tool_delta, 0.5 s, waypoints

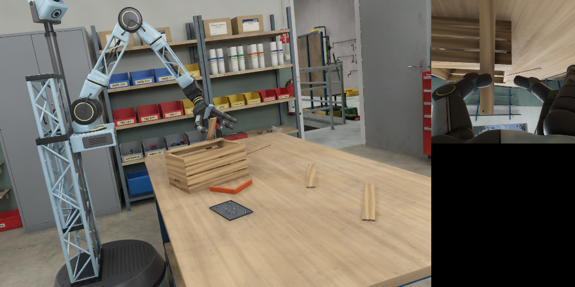R -45 291 1725, 33 76 -56, 86 0 51, 41, tips 0 -34 158, 30 125 157, 0 31 160, -30 122 159. Base. Camera 1250, -3 20 98, 99 13 0

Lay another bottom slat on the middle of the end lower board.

R547462518499454500501t500500500i500500500m500500500r500503497
